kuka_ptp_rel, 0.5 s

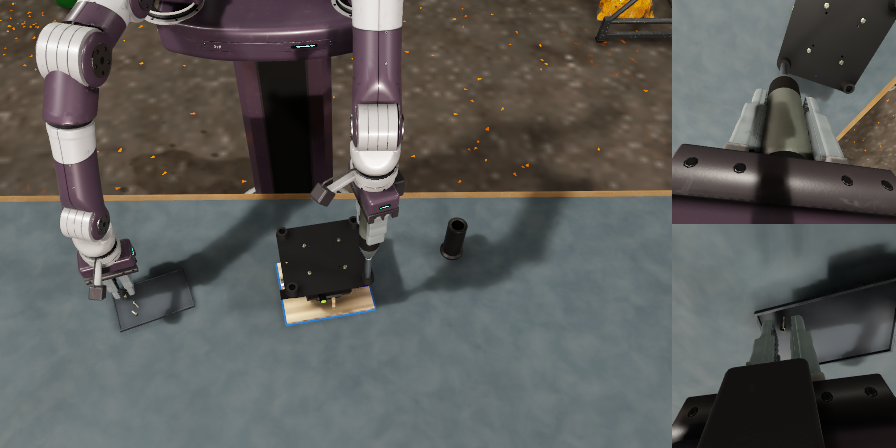R joints 14 81 0 77 0 23 149, 503 -298 31, 0 0 -100, -29 96 1, 17. L joints -1 51 -7 92 0 42 108, 539 180 270, 2 0 -100, -95 -30 -2, 35. Torso joints 813. Base. Camera 1145 117 1101, -59 1 -81, 2 100 -1

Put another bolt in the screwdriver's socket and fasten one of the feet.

L: PTP_REL {A1 0.01, A2 0.19, A3 -0.01, A4 -0.20, A5 0.00, A6 0.03, A7 -0.02}
L: GRIP(25.9)
